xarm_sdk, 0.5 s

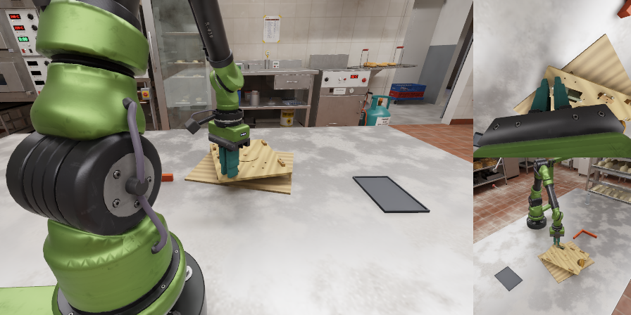R 312 -117 50, 0 0 -100, 75 67 0, 13. Camera -174 -122 314, 90 -2 -43, -3 -100 -1
arm.set_servo_cartesian([312.3, -116.7, 49.9, 179.8, -0.2, 131.8])
arm.set_gripper_position(116)

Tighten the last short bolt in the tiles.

arm.set_servo_cartesian([310.4, -118.4, 50.0, 179.8, -0.1, 153.0])
